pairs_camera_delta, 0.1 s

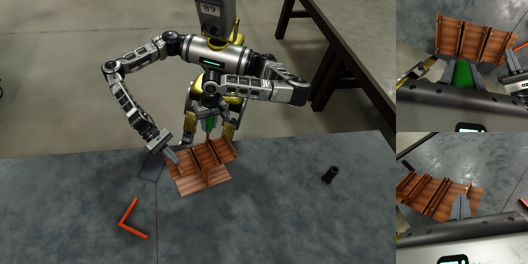R -91 111 1059, 66 74 10, -61 61 -51, 0. L 42 -23 1041, -1 67 75, -93 26 -24, 33. Base. Camera 1880, 3 -62 -78

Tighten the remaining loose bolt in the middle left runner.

R: position x=+0 y=+4 z=+7 rotation rx=+0.9 ry=-0.5 rz=+0.2 grip=+5 | L: position x=-1 y=+3 z=+2 rotation rx=+0.1 ry=+0.1 rz=+0.0 grip=-33 | base forward=+0 left=+0 turn_left=+0.0
